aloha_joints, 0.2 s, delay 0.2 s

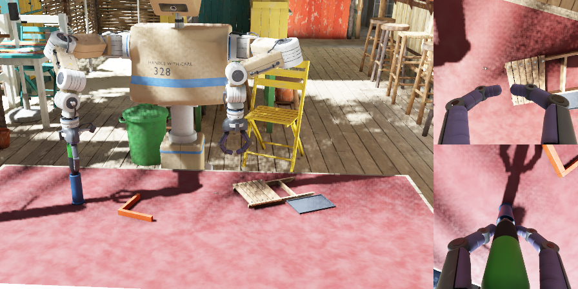R joints 103 28 -127 74 -63 19 107, 470 -324 148, 0 0 -100, 87 50 0, 28, tips 0 -23 145, 0 22 146. L joints 100 33 -112 115 -72 0 95, 345 236 151, 0 0 -100, -26 97 0, 12, tips 0 15 130, 0 -14 130. Torso joints 535. Base. Camera 1934 255 828, -93 -5 -37, -6 100 0
[1.744, 0.579, -1.946, 2.003, -1.255, -0.001, 1.659, 0.10, 0.000, 0.015, 0.130, 0.000, -0.014, 0.130, 1.797, 0.488, -2.216, 1.283, -1.092, 0.330, 1.859, 0.22, 0.000, -0.023, 0.145, 0.000, 0.022, 0.146, 0.535, 0.000, 0.000, 0.000]

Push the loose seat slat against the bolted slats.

[1.744, 0.579, -1.946, 2.003, -1.254, -0.001, 1.659, 0.10, 0.000, 0.015, 0.130, 0.000, -0.014, 0.131, 1.785, 0.487, -2.218, 1.272, -1.084, 0.327, 1.854, 0.11, 0.000, 0.004, 0.134, 0.000, -0.018, 0.123, 0.535, 0.000, 0.000, 0.000]
